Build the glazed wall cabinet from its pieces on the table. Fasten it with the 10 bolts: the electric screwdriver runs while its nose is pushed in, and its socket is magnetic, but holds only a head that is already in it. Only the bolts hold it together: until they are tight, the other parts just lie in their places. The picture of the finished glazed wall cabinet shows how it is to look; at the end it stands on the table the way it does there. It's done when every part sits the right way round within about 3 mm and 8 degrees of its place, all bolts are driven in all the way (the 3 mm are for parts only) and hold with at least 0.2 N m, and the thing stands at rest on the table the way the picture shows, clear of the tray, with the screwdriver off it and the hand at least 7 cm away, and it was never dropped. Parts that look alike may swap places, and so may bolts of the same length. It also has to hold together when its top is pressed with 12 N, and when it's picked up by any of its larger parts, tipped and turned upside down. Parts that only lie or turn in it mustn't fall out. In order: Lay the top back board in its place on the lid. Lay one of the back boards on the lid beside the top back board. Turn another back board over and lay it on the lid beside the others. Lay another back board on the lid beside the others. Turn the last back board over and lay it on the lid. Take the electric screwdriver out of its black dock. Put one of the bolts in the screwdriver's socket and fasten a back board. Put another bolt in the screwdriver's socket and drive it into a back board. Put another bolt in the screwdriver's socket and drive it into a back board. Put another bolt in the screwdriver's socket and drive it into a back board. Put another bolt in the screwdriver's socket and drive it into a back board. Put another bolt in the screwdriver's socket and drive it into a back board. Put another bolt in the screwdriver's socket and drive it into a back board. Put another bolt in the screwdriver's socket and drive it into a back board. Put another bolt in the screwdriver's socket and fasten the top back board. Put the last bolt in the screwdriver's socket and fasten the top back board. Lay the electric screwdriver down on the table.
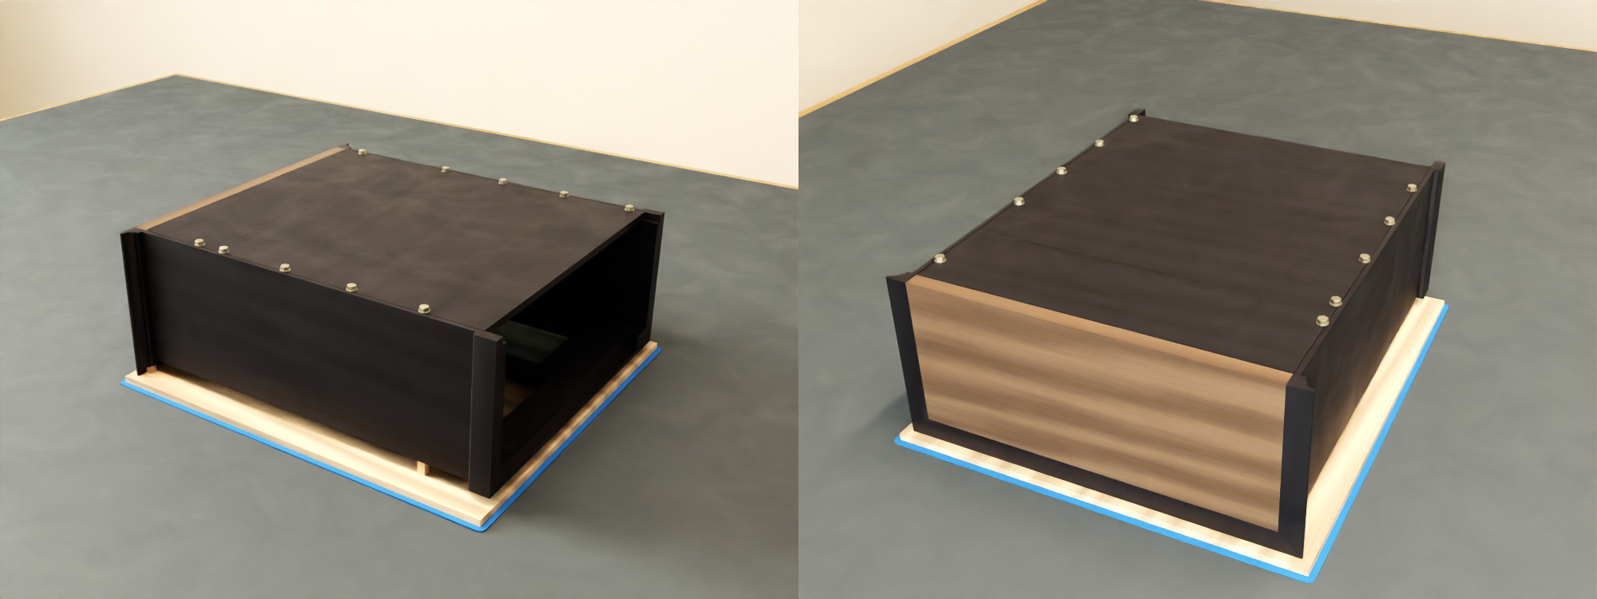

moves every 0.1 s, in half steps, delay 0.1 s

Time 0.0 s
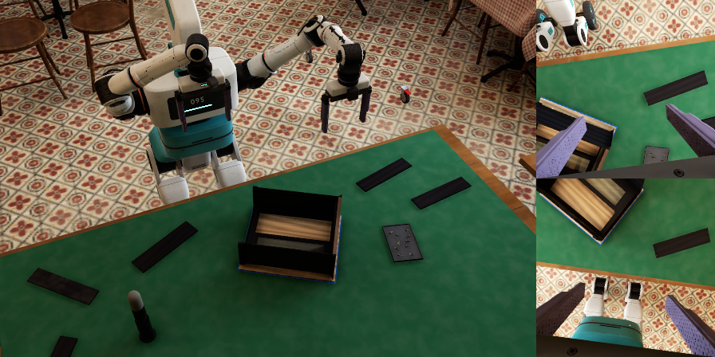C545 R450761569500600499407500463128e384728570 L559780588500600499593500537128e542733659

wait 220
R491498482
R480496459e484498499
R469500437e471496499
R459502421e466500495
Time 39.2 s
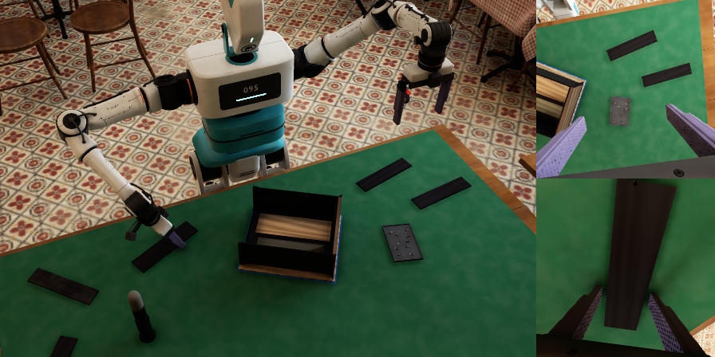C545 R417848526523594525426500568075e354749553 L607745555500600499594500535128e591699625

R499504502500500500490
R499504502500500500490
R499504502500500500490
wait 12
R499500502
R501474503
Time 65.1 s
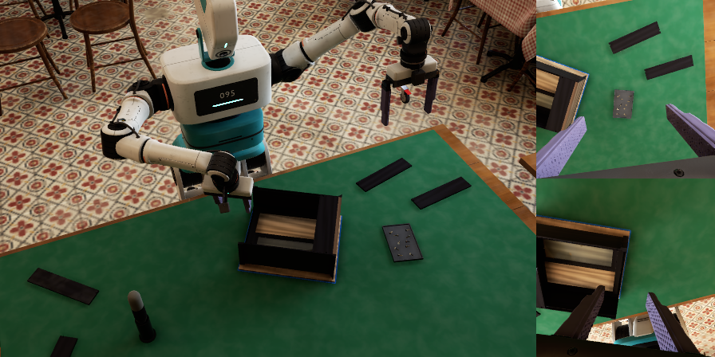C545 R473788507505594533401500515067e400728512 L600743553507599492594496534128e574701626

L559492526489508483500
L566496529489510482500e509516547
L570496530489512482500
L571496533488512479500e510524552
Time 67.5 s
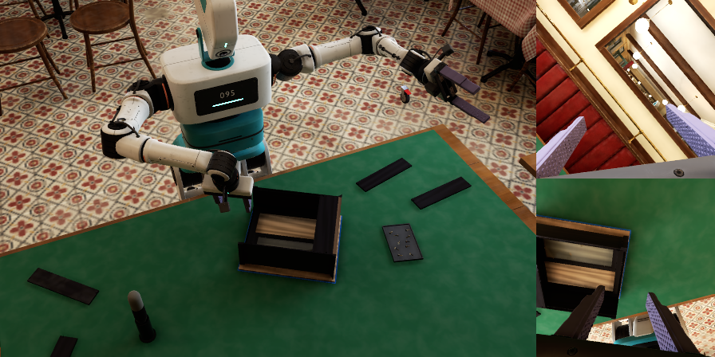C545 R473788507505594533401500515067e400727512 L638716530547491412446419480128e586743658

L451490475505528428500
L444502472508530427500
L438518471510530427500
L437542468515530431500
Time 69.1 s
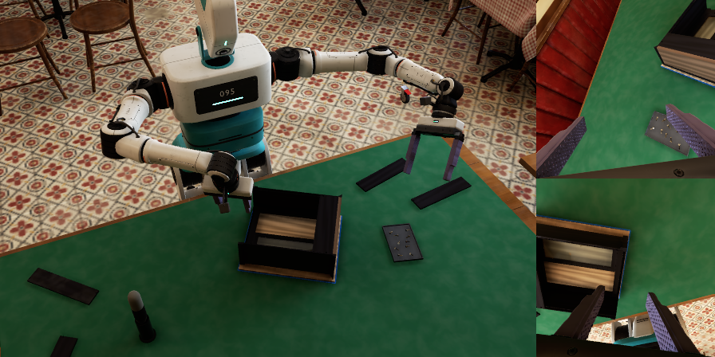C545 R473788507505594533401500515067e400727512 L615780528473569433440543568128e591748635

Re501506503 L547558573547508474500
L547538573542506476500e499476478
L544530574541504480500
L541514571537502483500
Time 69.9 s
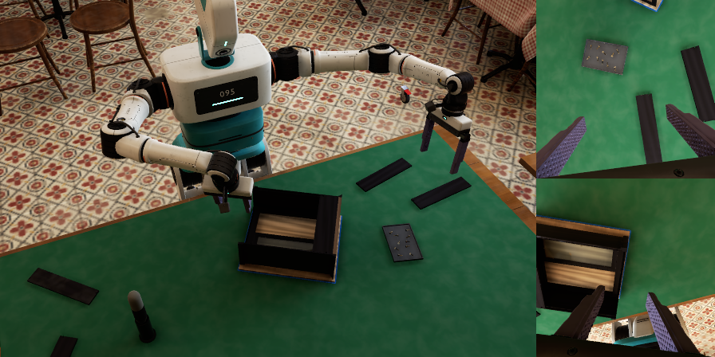C545 R473788507505594533401500515067e400727512 L633793559495599485454511588128e591742627

L519492538520498492500
L513494530515498494500
L509496522510498495500
L506496513
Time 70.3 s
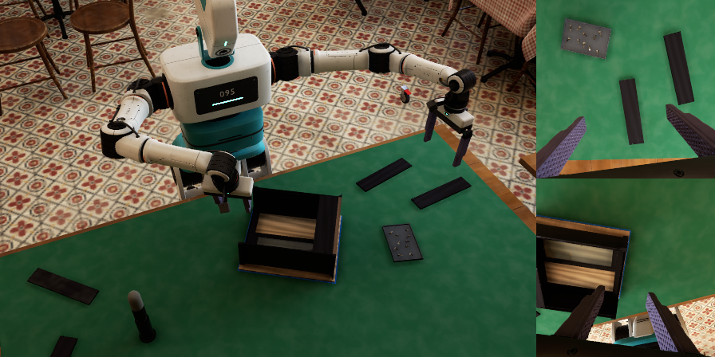C545 R473788507505594533401500515067e400727512 L637791567500600498453502588128e591740625

L503498505503500499500e497490497
L499500502502500501500
hold
hold
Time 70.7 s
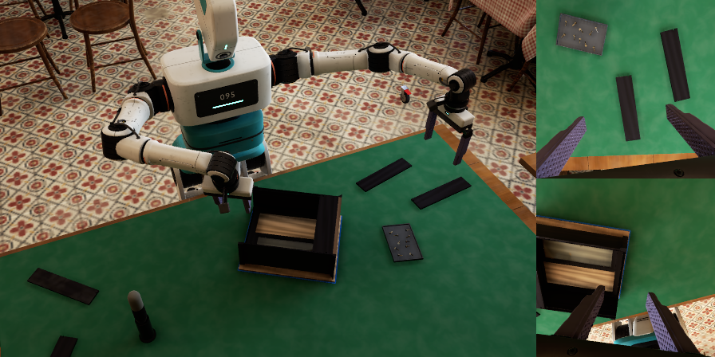C545 R473788507505594533401500515067e400728512 L638791569501600500453500588128e590739625

hold
hold
hold
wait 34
R493502496498500499500 L504512501500500500493
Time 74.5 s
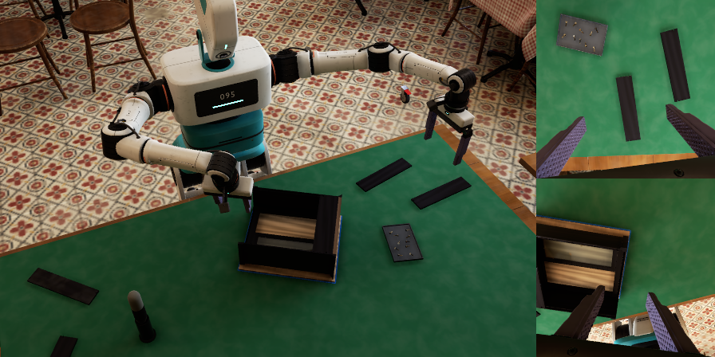C545 R473788507505594533401500515067e400728512 L637791569501600500453500588128e590739625

R477508488496500501500 L508536503
R458516475493500502504 L511558506500500500481
R441524463489500502500 L514572509
R429530455484500503500 L516582510500500500487
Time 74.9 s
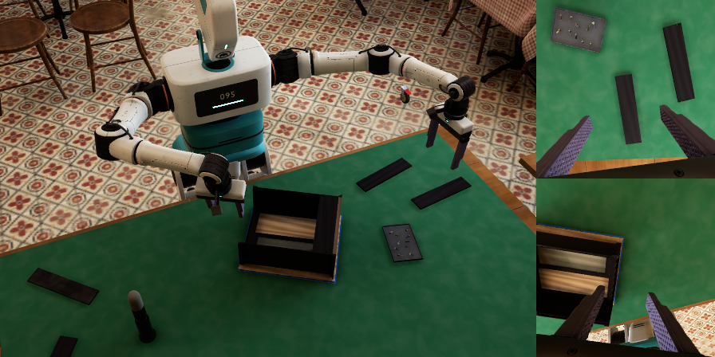C545 R466791503504596529401500515067e396729512 L639800569501600500453500588109e590741625

R417530451484500503500 L515588507
R412530447484500503500e432504513 L515592507498500499488
R411530444484500503500 L516594510
R412528447482500502500 L516592510500500500495
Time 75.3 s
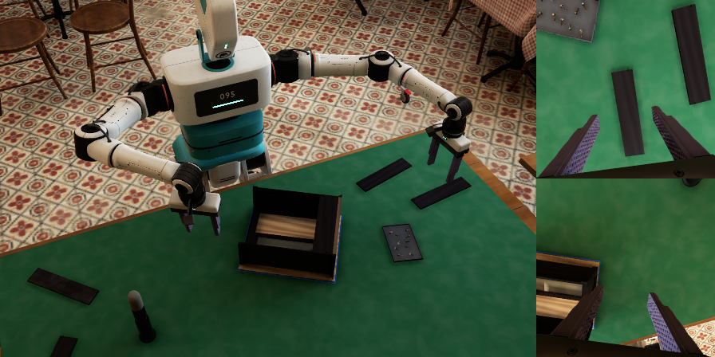C545 R448798491503599517401500515071e382730514 L643820571500600500453500588084e591747625

R414532448482500504500 L513584506
R412534447484500505504 L508572503
R412532447484500503500 L504558501
R412534447482500502500e449512527 L501540503
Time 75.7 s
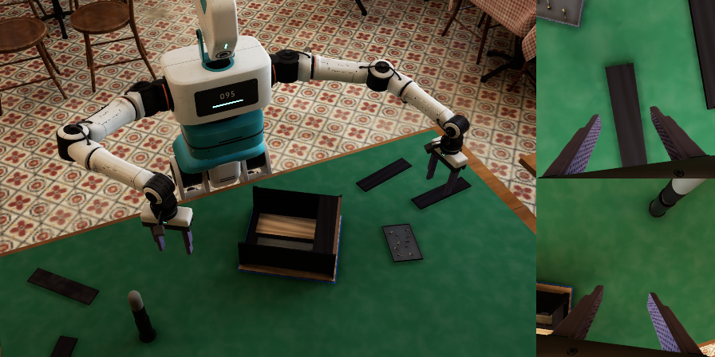C545 R428805480500600504401500515071e368734519 L645838573500600500453500588079e590754621

R412534447482500504500 L500518500e500504500
R414532448482500504500
R415530446482502502500e458516524
R415530446482502502500 Le499498502
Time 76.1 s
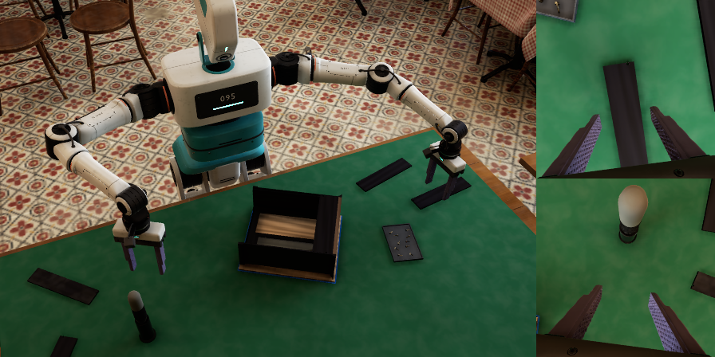C545 R409812468498600490401500515075e357738525 L645842573500600500453500588079e590756620

R413530445482500504500e466514524
R409530446484500505504 L501502503
R410524446482500502500
R409530450482500502500
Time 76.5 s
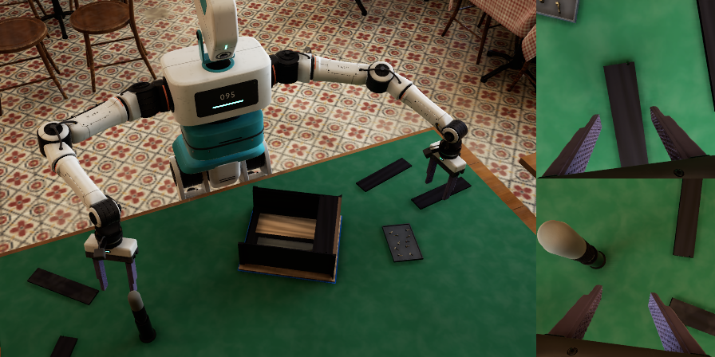C545 R389819456496597478401500516075e349742530 L645842573500600500453500588079e590755620

R412526449482500502500
R412526447482500502500
R413528445482500504500
R414530448482502504500
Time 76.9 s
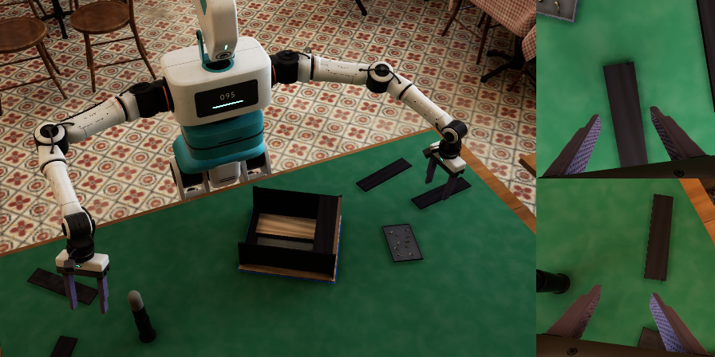C545 R369825444494594465401500515079e344746534 L645842573500600500453500588079e590755620

R418534449482502502500e500510500
R429536453484500503500 Le500506506
R454536461489500502500e513512486 L500500500
R475538468 Le499502502
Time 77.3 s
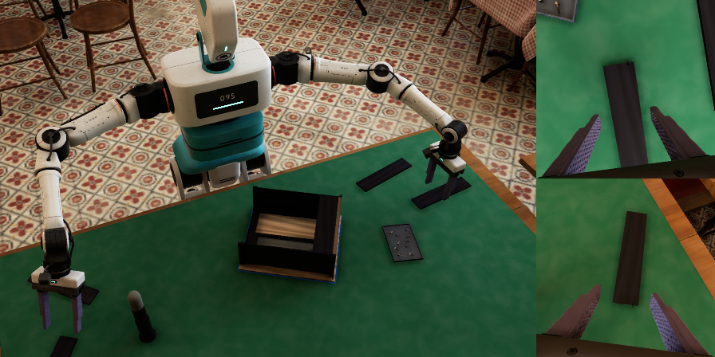C545 R352833434492589455401499516079e344750535 L645842573501600500453500588079e590755620

R487542470
R493542478
R500518487
R501502498
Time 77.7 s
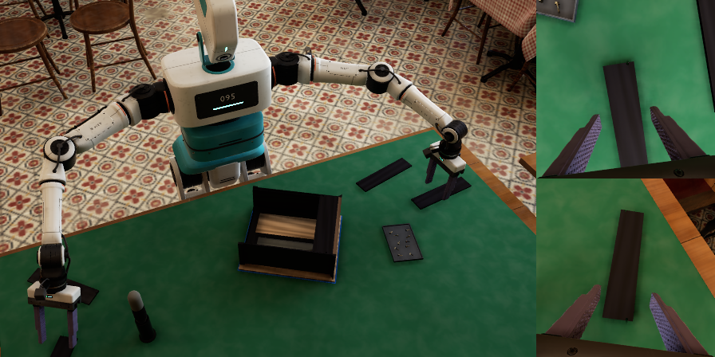C545 R350841428492588454401499516079e349754529 L645842573500600500453500588079e590755620

hold
hold
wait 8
L500502500
L502514501500498500500
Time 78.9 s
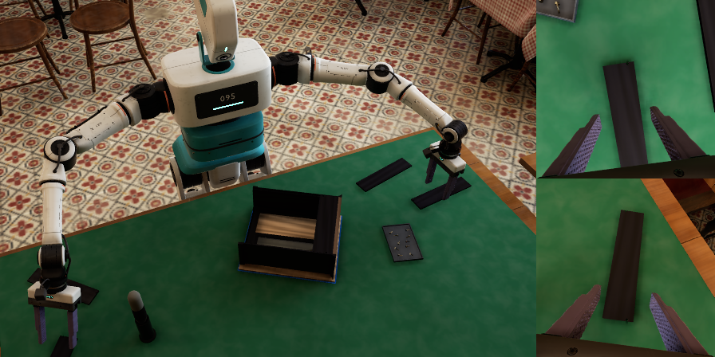C545 R350841428492588454401499516079e350754529 L645842573500600500453500588079e590755620

L502526501500498500494
L502532501
L502530501500500500488
L502520501
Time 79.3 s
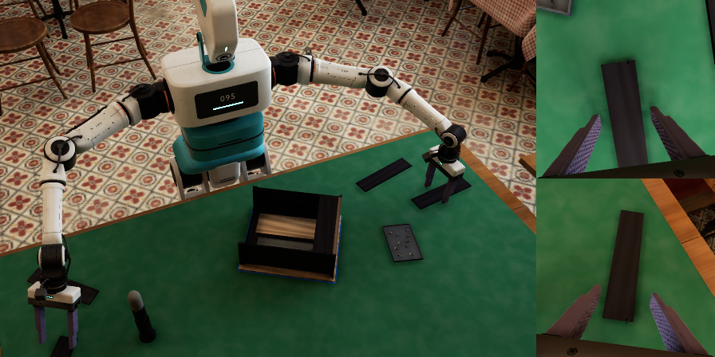C545 R350841428492588454401499516079e350754529 L646847573500600500452500588079e590758618

L502512501
L500506500
hold
hold
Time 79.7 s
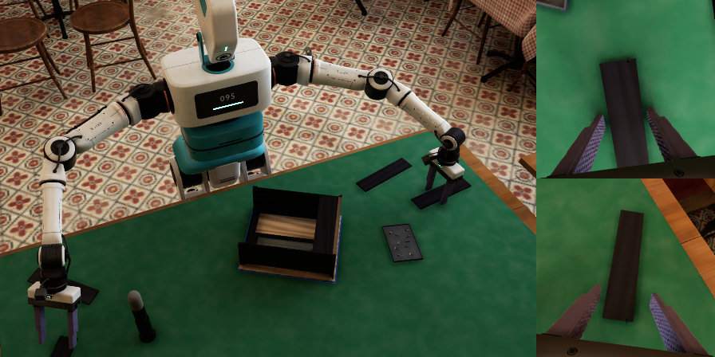C545 R350841428492588454401499516079e350754529 L646850573500600500452500588067e590760617

L500502500500500500460
L500502500500500500460
L500502500500500500490
L500502500500500500490
L500502500500500500490
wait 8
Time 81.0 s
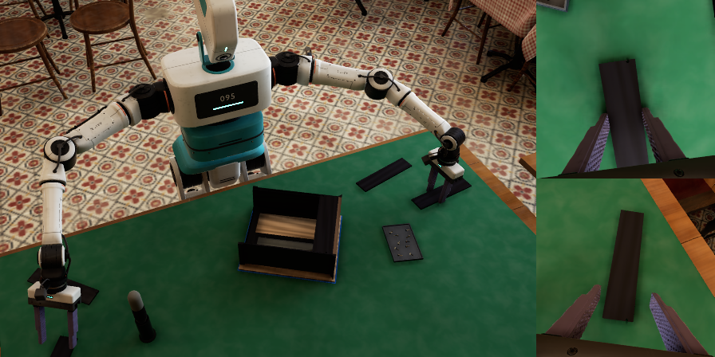C545 R350841428492588454401499516079e350754529 L646850573500600500452500588052e590760617

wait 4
L500498500
L498476499
L495448496500502500500
L481424494500516500500
L465412490500530500500
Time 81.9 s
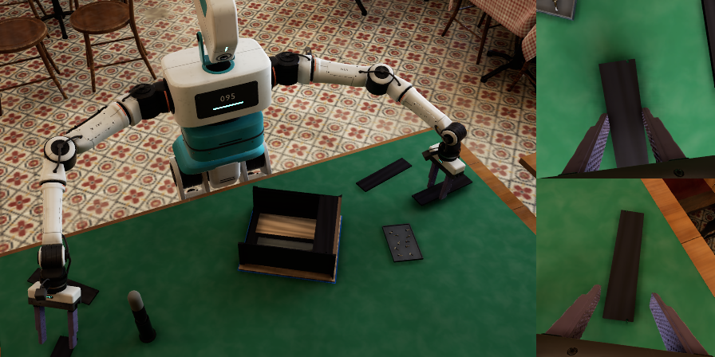C545 R350841428492588454401499516079e350754529 L645842572501600500454500589052e590757620

L456412485502540501500
L451414481502544501500
L442418478502548501500
L432422477501550503500
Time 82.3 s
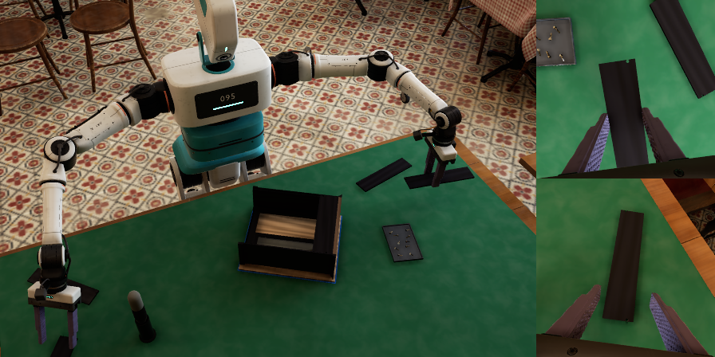C545 R350841428492588454401499516079e350754529 L635822569502600500484500599052e591749629

L421436471501550503500
L410454467501550503500
L402474465502550501500e499486497
L396490465501548503500
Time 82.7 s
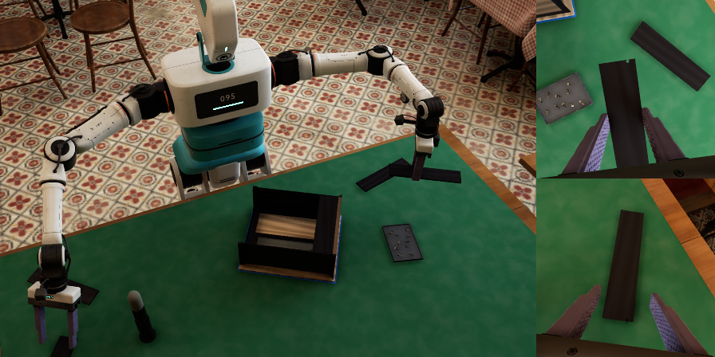C545 R350841428492588454401499516079e350754529 L616810562502600500523499597052e591746633

L398498465501546503500
L403502467501546503500
L404502465501546503500
L402500467501546503500
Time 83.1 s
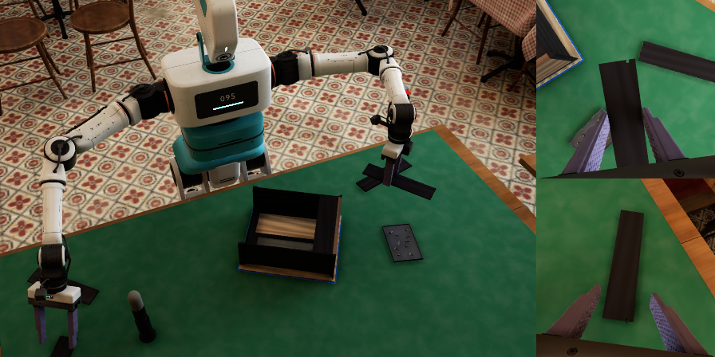C545 R350841428492588454401499516079e350754529 L594809555502600501556498583052e591744629

L400498466501546503500e495486458
L399500468501546503500
L402502467501544503500
L405506463501544503500
